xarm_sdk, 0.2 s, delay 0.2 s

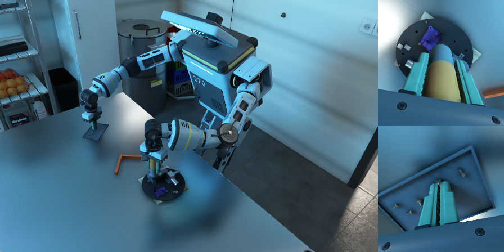R 609 -382 15, 0 0 -100, -91 -42 0, 2. L 607 235 170, 1 1 -100, 34 -94 -1, 34. Base. Camera 1127 1029 1113, -53 -60 -60, -77 64 5
right.set_servo_cartesian([608.9, -381.9, 15.0, -179.8, 0.0, -64.9])
right.set_gripper_position(15)
left.set_servo_cartesian([606.8, 235.5, 170.2, -179.7, -0.5, 19.7])
left.set_gripper_position(261)
base.move(0.0, 0.0, 0.0)

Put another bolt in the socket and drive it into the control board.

right.set_servo_cartesian([610.1, -382.7, 19.0, -179.8, 0.1, -64.9])
right.set_gripper_position(22)
left.set_servo_cartesian([606.8, 235.5, 167.2, -180.0, -0.4, 19.7])
left.set_gripper_position(0)
base.move(0.0, 0.2, 0.0)
